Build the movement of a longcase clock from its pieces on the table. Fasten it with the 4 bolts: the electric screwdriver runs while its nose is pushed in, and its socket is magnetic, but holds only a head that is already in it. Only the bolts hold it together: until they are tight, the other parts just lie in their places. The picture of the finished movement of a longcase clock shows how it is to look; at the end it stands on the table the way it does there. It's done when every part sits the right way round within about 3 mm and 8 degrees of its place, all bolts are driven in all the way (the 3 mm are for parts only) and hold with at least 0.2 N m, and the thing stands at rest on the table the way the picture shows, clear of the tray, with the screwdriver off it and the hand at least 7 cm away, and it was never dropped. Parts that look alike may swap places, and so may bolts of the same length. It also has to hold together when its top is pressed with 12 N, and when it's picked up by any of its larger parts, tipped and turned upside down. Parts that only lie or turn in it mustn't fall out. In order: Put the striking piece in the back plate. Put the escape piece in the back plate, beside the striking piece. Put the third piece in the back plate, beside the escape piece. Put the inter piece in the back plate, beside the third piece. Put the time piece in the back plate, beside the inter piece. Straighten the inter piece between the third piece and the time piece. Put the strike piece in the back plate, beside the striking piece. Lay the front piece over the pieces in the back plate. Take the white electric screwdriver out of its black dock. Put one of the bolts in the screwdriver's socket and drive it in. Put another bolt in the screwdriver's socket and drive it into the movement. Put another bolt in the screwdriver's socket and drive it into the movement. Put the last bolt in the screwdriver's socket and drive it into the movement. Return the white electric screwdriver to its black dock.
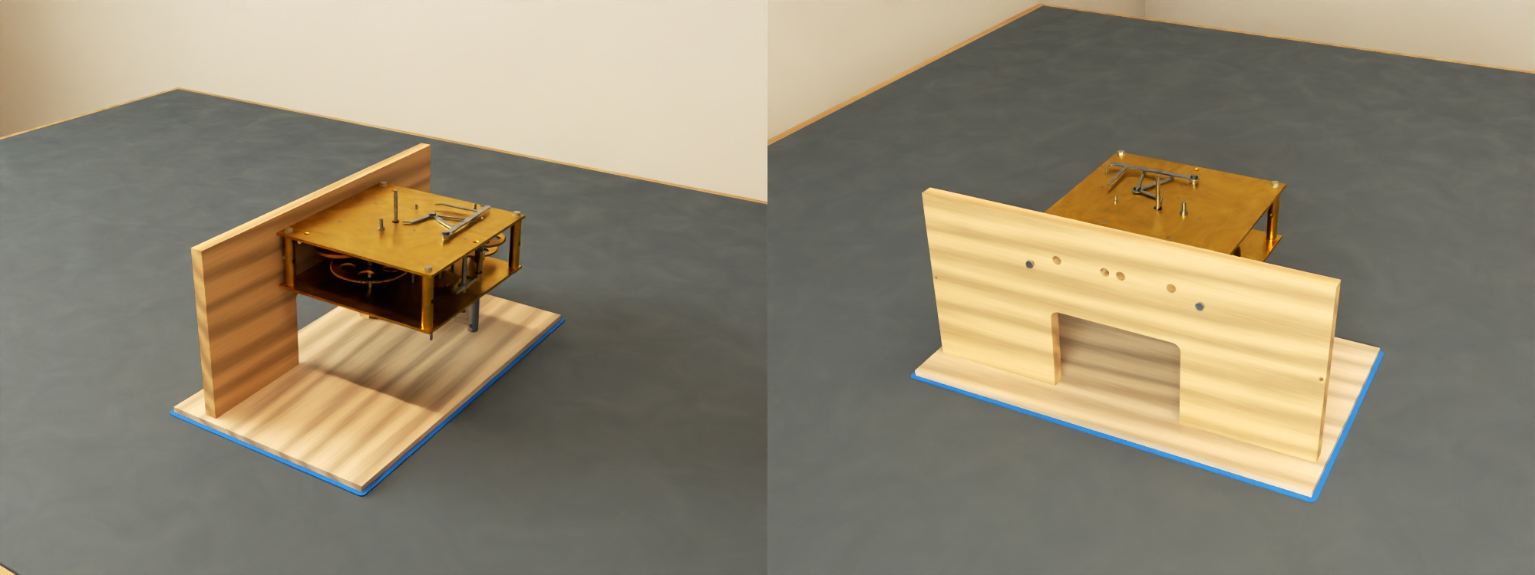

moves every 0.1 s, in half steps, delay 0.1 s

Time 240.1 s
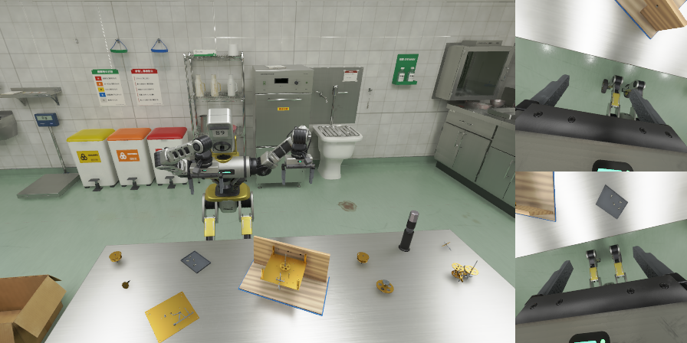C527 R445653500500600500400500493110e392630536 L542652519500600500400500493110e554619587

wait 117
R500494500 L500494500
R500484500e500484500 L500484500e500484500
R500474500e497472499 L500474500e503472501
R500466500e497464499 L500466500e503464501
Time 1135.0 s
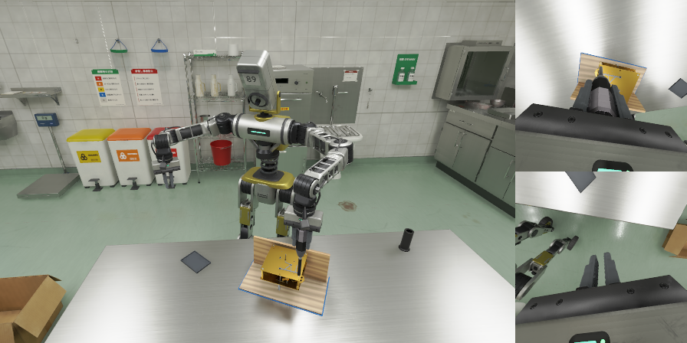C527 R398658522500600500410500456012e383622589 L534657422500600498407501535032e575600483

L500508500
L500504500
L500502500
L499502503
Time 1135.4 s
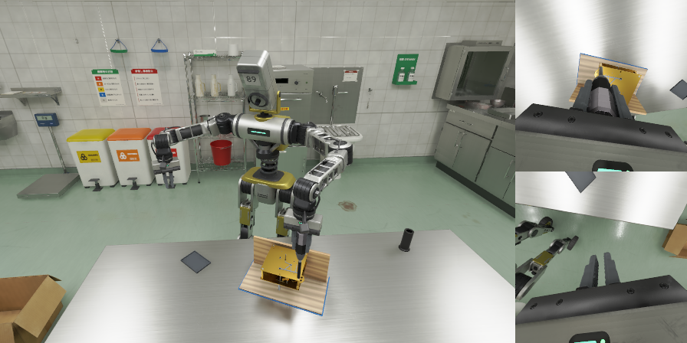C527 R398658522500600500410500456012e383622589 L534660422500600498406501535032e575601483

hold
L501504502
L502506499
hold
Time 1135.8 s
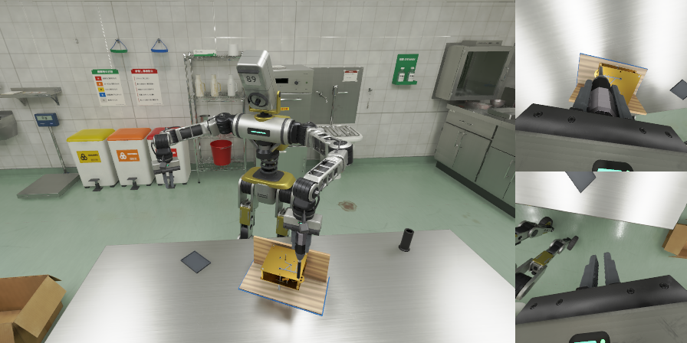C527 R398658522500600500410500456012e383622589 L534660423500600497407501536032e575601483

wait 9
L500502500
L501496502
L501492502
L502490499
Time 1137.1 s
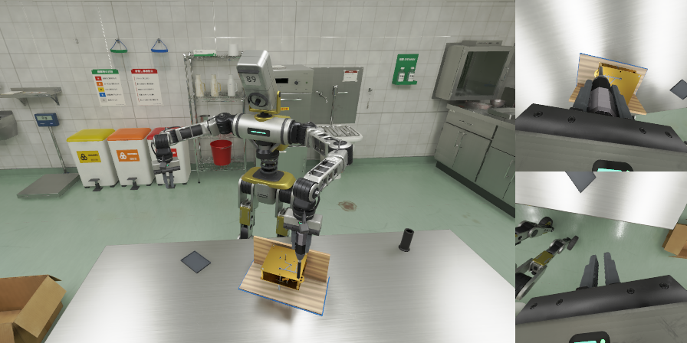C527 R398658522500600500410500456012e383622589 L534660423500600498407501536032e575601483

hold
hold
L500500500
L500506500
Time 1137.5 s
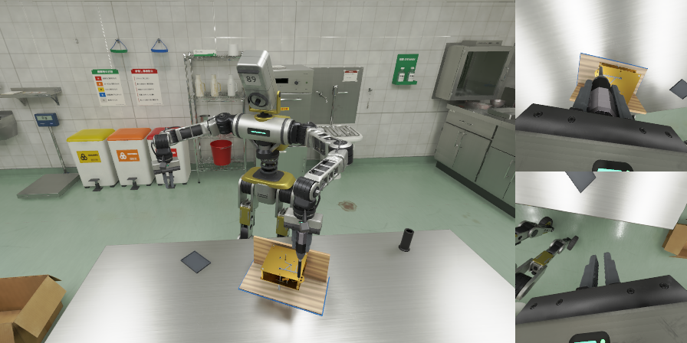C527 R398658522500600500410500456012e383622589 L534659422500600498406501535032e575601483

L501508502
L500506500
hold
hold
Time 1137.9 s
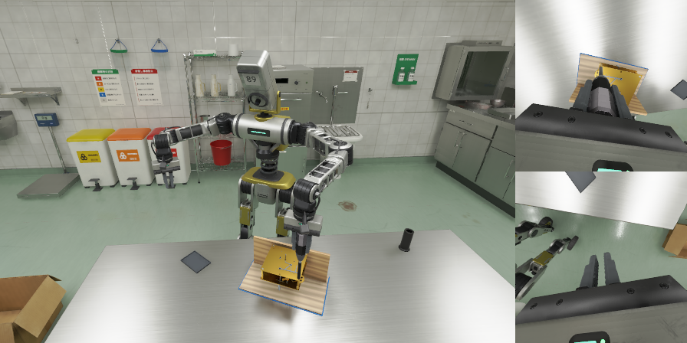C527 R398658522500600500410500456012e383622589 L534661422500600498406500535032e575602483

L500498500
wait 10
L500502500
L500504500
L500504500
L498506501
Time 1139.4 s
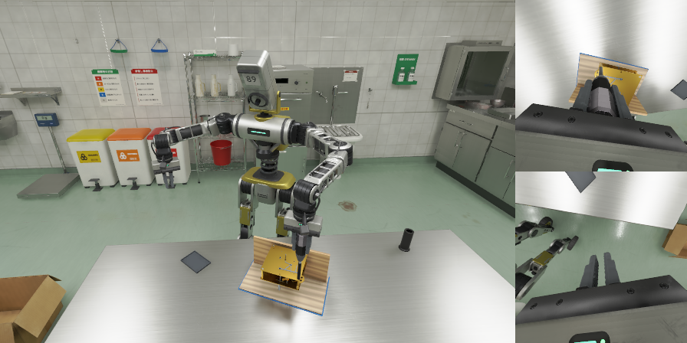C527 R398658522500600500410500456012e383622589 L534661422500600498406500535032e575602483

L498508501
L500510500
L500510500
L499510498
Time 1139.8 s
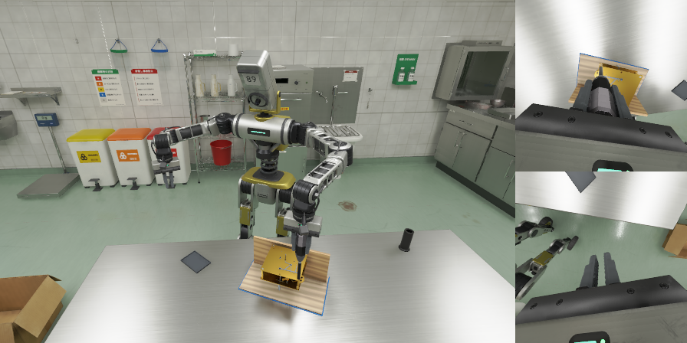C527 R398658522500600500410500456012e383622589 L534661423500600497407501535032e575602483

L499512498
hold
L500512500
L500514500
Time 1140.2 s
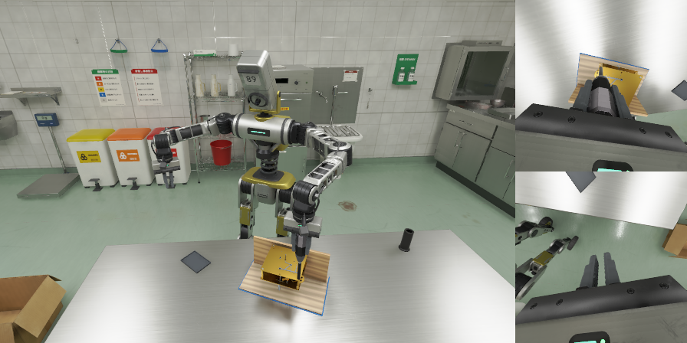C527 R398658522500600500410500456012e383622589 L534662423500600498406501535032e574602483

hold
L501514497
hold
L500516500
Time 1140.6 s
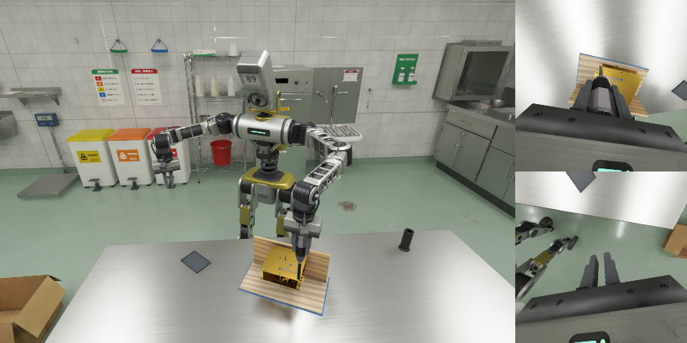C527 R398658522500600500410500456012e383622589 L534662422500600498406501535032e574603483

L500518500
hold
L501518497
hold
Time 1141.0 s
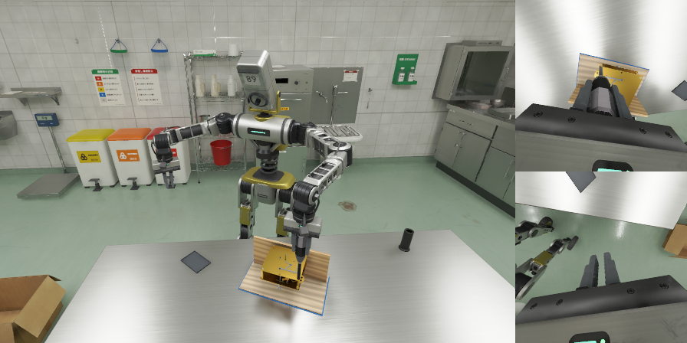C527 R398658522500600500410500456012e383622589 L534662423500600498406501535032e575603483

hold
hold
hold
hold
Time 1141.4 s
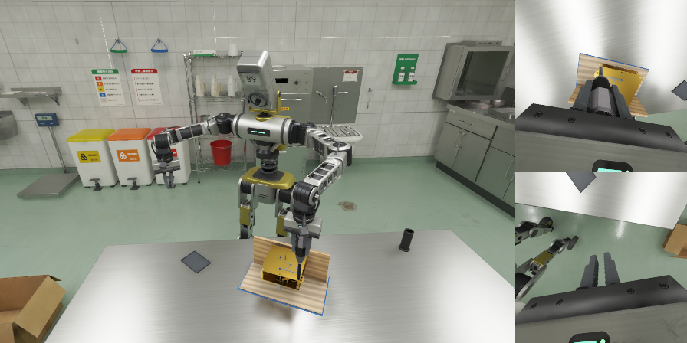C527 R398658522500600500410500456012e383622589 L534662422500600498406501535032e574603483

hold
hold
hold
hold
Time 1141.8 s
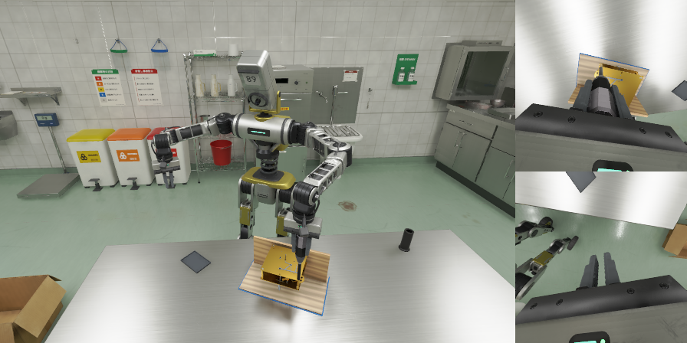C527 R398658522500600500410500456012e383622589 L534663422500600498406501535032e574603483

hold
hold
hold
hold
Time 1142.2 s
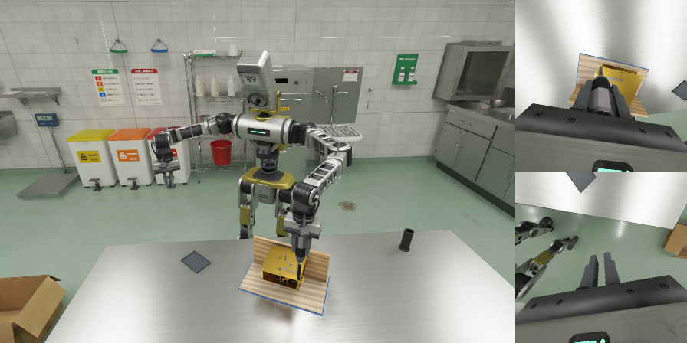C527 R398658522500600500410500456012e383622589 L534663422500600498406501535032e574603483

hold
hold
hold
hold
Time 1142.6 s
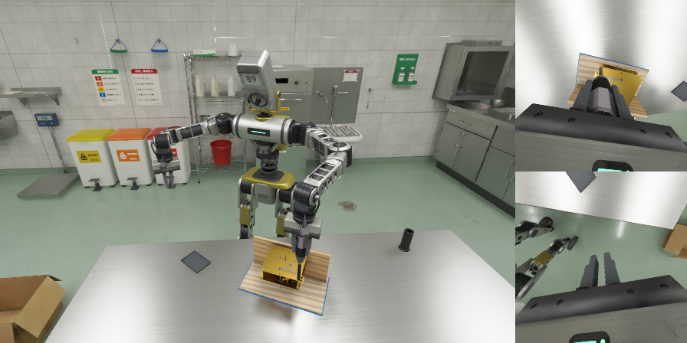C527 R398658522500600500410500456012e383622589 L534663422500600498406500535032e574603483

hold
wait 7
L500508500
L500504500
L500500500
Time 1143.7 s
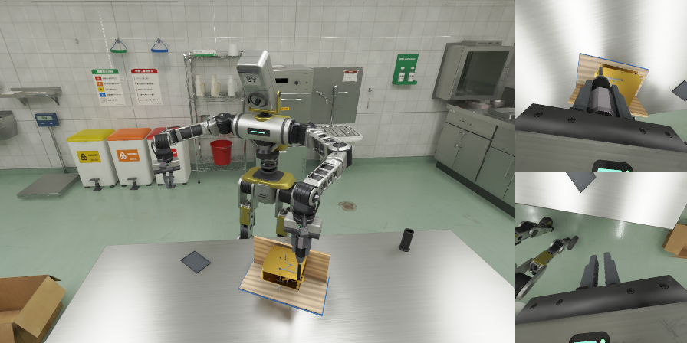C527 R398658522500600500410500456012e383622589 L534663422500600498406501535032e574603483

L500496500
L500494500
L500490500
L500480500
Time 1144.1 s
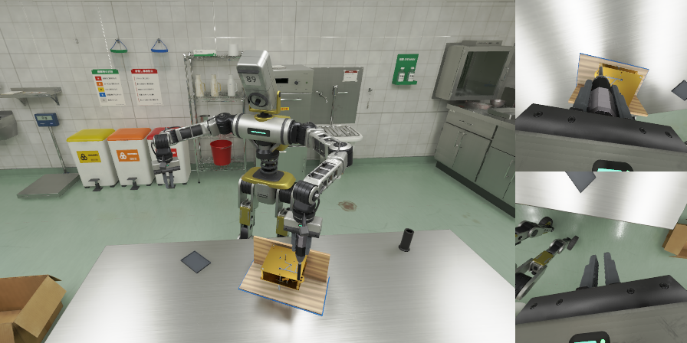C527 R398658522500600500410500456012e383622589 L534662422500600498406501535032e575603483

L500468500
L498462501
L498460501
L500462500
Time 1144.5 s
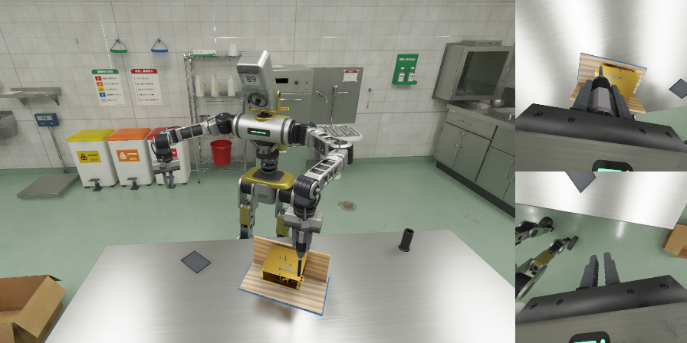C527 R398658522500600500410500456012e383622589 L534656422500600498407501535032e575601483

L500470500
L498482501
hold
hold
